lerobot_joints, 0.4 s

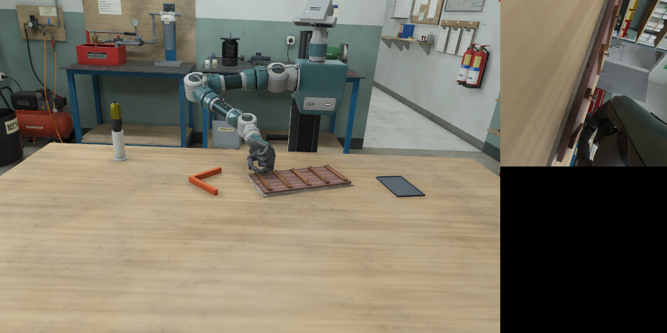R joints 52 81 -76 126 -2 -27 9, 541 -252 31, 83 -32 -45, 36 93 0, 0, tips 17 39 106, 19 52 108, 7 44 72, -10 41 64, -21 40 58. Torso joints 525. Base. Camera 1684 -306 527, -92 2 -38, 1 100 4
{"j1.pos": 52.4, "j2.pos": 80.6, "j3.pos": -76.0, "j4.pos": 125.7, "j5.pos": -2.0, "j6.pos": -27.2, "j7.pos": 9.0, "grip.pos": 0, "thumb_x.pos": 17.5, "thumb_y.pos": 39.5, "thumb_z.pos": 106.0, "index_x.pos": 19.0, "index_y.pos": 52.3, "index_z.pos": 108.0, "middle_x.pos": 6.6, "middle_y.pos": 43.7, "middle_z.pos": 71.7, "ring_x.pos": -9.8, "ring_y.pos": 40.6, "ring_z.pos": 63.6, "little_x.pos": -21.4, "little_y.pos": 39.5, "little_z.pos": 57.5, "t1.pos": 525.3, "forward.pos": 0.0, "left.pos": 0.0, "turn_left.pos": 0.0}

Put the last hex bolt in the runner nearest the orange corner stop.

{"j1.pos": 51.9, "j2.pos": 80.5, "j3.pos": -76.0, "j4.pos": 125.5, "j5.pos": -2.8, "j6.pos": -27.2, "j7.pos": 9.6, "grip.pos": 0, "thumb_x.pos": 17.5, "thumb_y.pos": 40.2, "thumb_z.pos": 105.7, "index_x.pos": 19.1, "index_y.pos": 51.3, "index_z.pos": 107.5, "middle_x.pos": 6.6, "middle_y.pos": 43.8, "middle_z.pos": 71.9, "ring_x.pos": -9.8, "ring_y.pos": 40.6, "ring_z.pos": 63.7, "little_x.pos": -21.3, "little_y.pos": 39.5, "little_z.pos": 57.6, "t1.pos": 525.3, "forward.pos": 0.0, "left.pos": -0.3, "turn_left.pos": 0.0}
